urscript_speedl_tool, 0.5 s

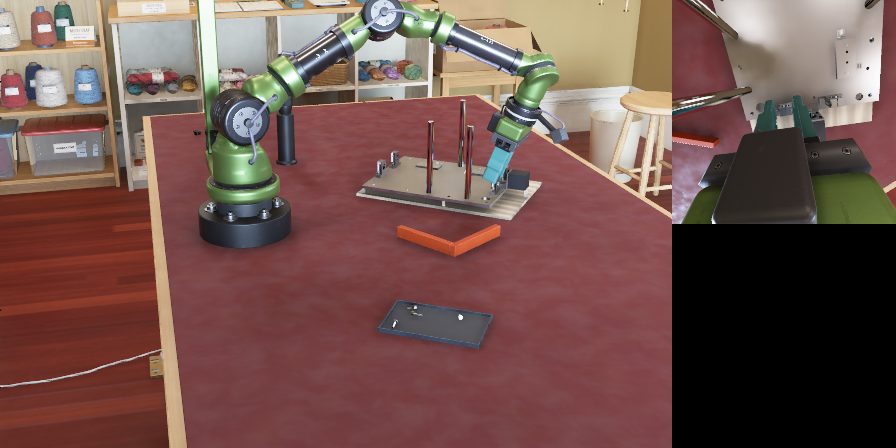R 303 554 1652, -31 94 16, 45 0 89, 26. Camera 617, 0 37 93, 100 1 0

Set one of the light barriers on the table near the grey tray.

speedl(in_tool([0.050, 0.039, -0.094, -0.14, 0.03, -0.01]), a=5)
rq_move(154)
